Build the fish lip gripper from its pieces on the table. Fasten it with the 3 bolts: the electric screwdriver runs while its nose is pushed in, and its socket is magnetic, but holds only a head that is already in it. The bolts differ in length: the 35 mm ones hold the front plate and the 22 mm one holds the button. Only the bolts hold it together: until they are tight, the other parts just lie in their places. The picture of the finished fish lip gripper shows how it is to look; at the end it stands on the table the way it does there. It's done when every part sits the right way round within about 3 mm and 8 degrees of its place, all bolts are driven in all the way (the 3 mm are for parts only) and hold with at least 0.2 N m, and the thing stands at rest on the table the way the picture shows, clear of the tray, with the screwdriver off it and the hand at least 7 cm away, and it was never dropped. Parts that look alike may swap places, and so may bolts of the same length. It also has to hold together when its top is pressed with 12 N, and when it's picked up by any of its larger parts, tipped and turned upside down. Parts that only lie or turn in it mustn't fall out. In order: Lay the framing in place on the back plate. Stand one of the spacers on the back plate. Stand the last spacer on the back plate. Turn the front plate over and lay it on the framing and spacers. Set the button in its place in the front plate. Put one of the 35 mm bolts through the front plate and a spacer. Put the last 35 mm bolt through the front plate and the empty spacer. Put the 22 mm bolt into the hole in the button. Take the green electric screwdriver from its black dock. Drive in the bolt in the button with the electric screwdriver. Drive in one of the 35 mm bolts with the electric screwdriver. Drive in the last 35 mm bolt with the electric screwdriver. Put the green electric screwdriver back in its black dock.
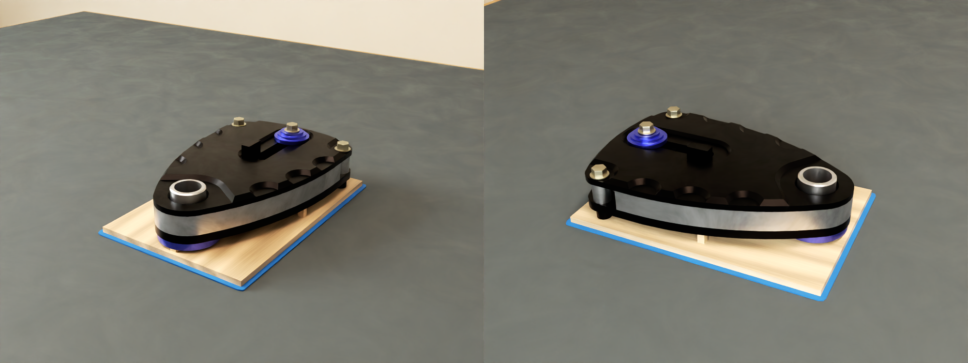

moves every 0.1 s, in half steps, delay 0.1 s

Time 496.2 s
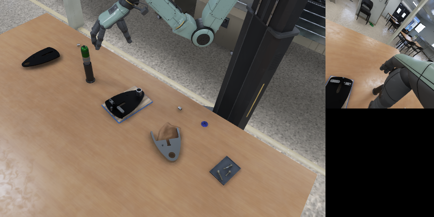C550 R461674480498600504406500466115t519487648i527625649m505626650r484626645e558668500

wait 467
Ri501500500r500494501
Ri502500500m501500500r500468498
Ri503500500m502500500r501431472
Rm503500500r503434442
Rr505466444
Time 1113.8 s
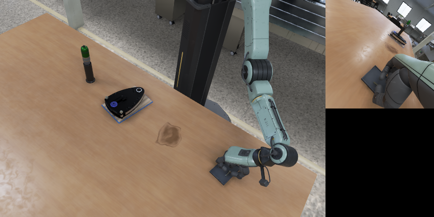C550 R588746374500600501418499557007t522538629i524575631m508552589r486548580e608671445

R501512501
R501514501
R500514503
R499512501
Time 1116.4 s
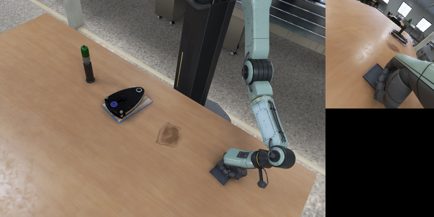C550 R588749375500600501418499557000t522545628i525564631m508552582r486550572e608670444

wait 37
R501498501m500501499
R501490501i501498499m500501498r500501499
R497480503499498499500i500499499
R491474506499496496500t501502499
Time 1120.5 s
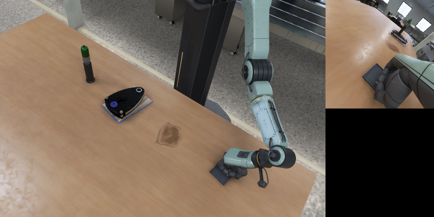C550 R589748375500600501418500557000t522545628i525564631m508553580r486550571e608672446

R483474508496490493500m500499501r500500501
R474478514493486490500i500499500r500499501
R466484519489482486500t500501500m500500502r500499502
R463490522487478484500m500500502
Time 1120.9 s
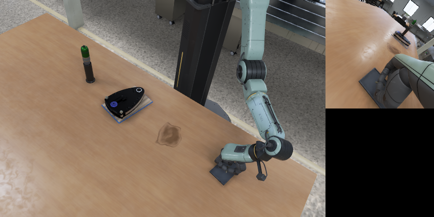C550 R585743377507600497414508550000t523545628i525564631m508553581r486550572e604681456

R460492525486476483500m500500502r500500502
R456492526485474481500i500498499m500500502
R456492526486474483500
R455492525487474484500
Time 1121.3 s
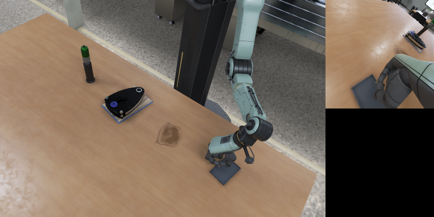C550 R576741382522597489408525531000t523545628i525564631m508553583r486550574e597690471

R455492525489470489500m500500501
R453492526490468493500
R450492529492466494500r500500501
R447492529494466494500
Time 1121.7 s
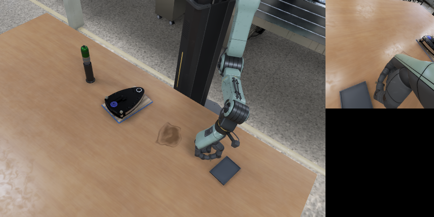C550 R566739387534593488406534506000t523545628i525564631m508552584r486550574e592694482

R449492528494466497500
R449492528494464500500
R449490528493464501500
R450490526490466504500
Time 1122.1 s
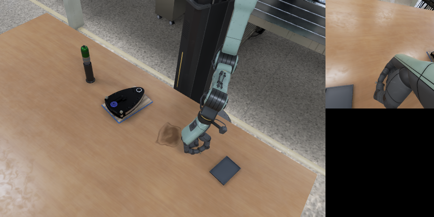C550 R555737393538592494409536479000t523545628i525564631m508552584r486550575e588696488

R453490526490468507500
R454490528493468507500
R454492528493468507500
R453492529491468511500
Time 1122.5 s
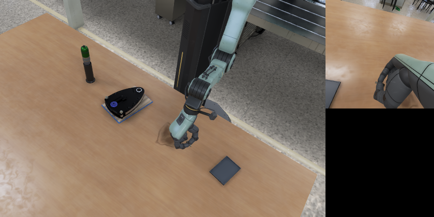C550 R544735399536593498417531454000t523545628i525564631m508552584r486550575e586697493

R452492531491468514500
R453492529491468514500
R454492528490470515500
R456494526491470517500
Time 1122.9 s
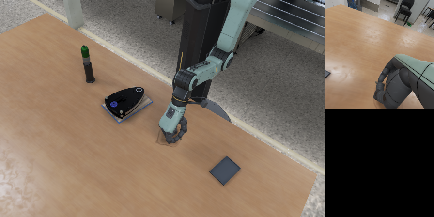C550 R533733404527596499429519432000t523545628i525564631m508552584r486550575e585698498

R457494528491472517500
R456494529491472520500
R456492529491472523500
R456492529493472524500
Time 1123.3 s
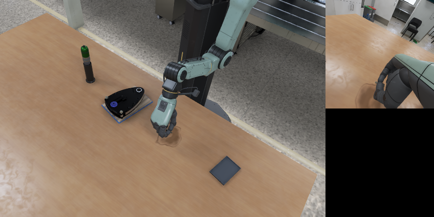C550 R522732410513599496444504417000t523545628i525564631m508552584r486550575e584698501

R454494531491472525500
R454494531491474525500
R454494531493476527500
R456496532494476528500
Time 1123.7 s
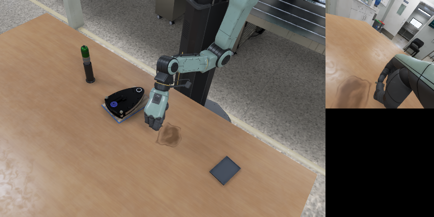C550 R511730416496599490463489408000t523545628i525564631m508552584r486550575e584699504

R456498532494478528500
R459498529494482528500
R462498529495482530500
R459498529497482531500
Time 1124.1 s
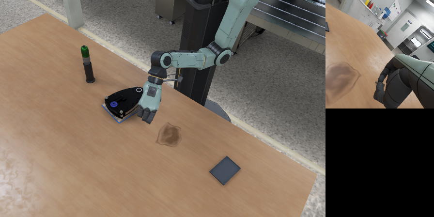C550 R501729422476596483482479404000t523545628i525564631m508552584r486550575e585699507

R454498531497482531500
R456498532497484531500
R456498532498486533500
R457500531500488531500
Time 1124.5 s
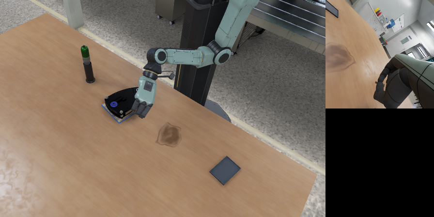C550 R490727428457587476501474404000t523545628i525564631m508552584r486550575e585699510

R456500529501488533500
R454502531500488534500
R453500532501490535500
R453500532501492535500
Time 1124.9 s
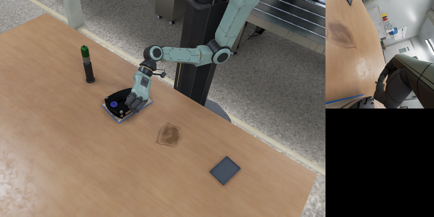C550 R479727435439574470517475405000t523545628i525564631m508552584r486550575e584699511

R453502532502492537500
R450504532505494537500
R452504531505496534500
R456508529505496531500
